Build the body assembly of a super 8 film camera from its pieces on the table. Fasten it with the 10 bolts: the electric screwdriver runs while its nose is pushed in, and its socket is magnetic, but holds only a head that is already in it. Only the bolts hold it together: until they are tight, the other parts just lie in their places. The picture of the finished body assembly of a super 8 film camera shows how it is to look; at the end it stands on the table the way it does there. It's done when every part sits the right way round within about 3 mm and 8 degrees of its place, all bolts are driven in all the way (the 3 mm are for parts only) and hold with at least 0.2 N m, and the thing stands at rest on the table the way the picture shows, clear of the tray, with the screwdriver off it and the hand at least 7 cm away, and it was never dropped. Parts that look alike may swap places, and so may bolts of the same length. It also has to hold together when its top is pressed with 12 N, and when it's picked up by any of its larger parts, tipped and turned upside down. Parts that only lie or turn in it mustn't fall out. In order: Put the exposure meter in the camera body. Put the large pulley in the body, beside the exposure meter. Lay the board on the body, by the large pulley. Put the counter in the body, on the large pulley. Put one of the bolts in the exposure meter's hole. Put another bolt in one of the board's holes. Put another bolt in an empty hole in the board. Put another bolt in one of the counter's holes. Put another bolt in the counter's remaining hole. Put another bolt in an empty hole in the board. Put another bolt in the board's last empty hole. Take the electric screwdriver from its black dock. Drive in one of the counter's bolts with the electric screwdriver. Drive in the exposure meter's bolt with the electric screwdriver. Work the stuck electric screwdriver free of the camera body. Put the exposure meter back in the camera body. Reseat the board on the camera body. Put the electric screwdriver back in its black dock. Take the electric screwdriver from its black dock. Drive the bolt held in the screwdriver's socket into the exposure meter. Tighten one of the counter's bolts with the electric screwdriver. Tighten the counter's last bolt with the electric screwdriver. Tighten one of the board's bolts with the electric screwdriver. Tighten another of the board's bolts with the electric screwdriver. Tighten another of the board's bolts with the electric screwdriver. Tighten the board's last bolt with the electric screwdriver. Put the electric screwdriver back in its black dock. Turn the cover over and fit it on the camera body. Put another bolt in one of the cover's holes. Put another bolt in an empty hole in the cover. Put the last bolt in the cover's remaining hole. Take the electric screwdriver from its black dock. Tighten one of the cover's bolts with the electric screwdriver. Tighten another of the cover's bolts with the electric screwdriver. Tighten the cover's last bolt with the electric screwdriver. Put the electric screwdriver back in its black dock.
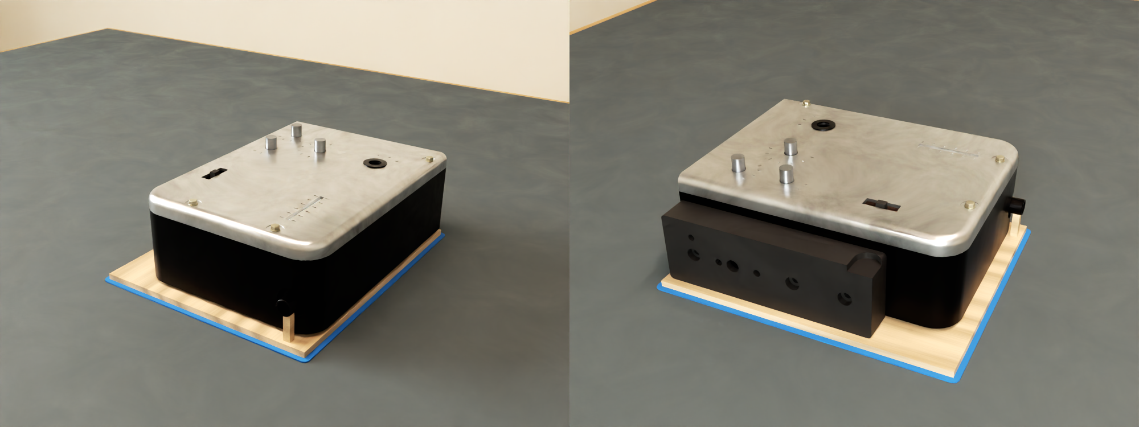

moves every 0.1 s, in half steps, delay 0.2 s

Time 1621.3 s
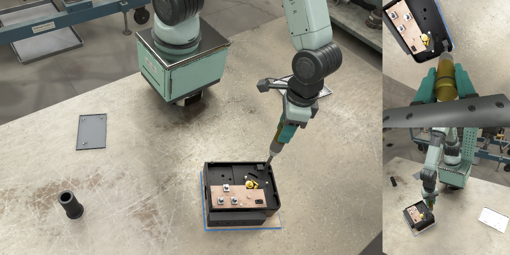C553 R572650358503600493518506598033e535537412

hold
hold
hold
hold
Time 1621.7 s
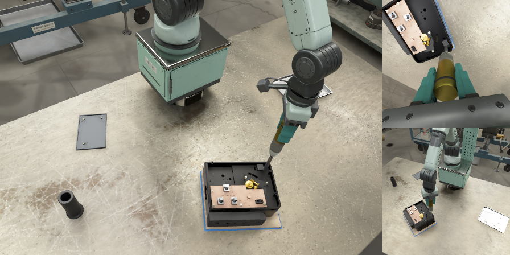C553 R572650358503600493518506598033e535537412

hold
hold
hold
hold
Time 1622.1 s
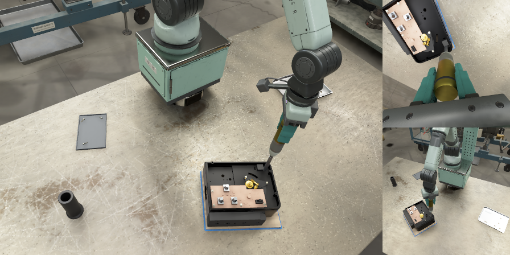C553 R572650359503600493518506598033e535537412

hold
hold
hold
hold
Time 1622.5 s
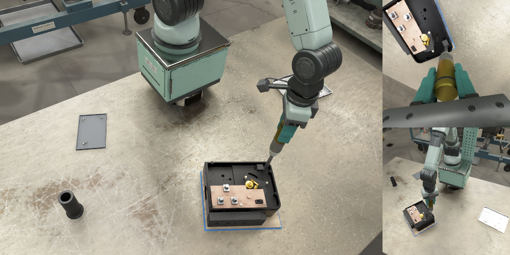C553 R572650358503600493518506598033e535537412

hold
hold
hold
hold
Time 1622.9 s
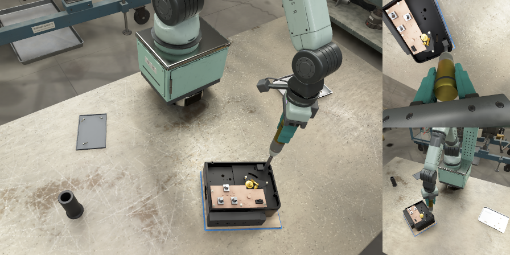C553 R572650358503600493518506598033e535537412

hold
hold
hold
hold
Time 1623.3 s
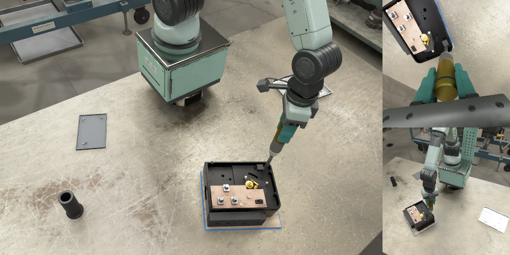C553 R572650358503600493518506598033e535537412

hold
hold
hold
hold
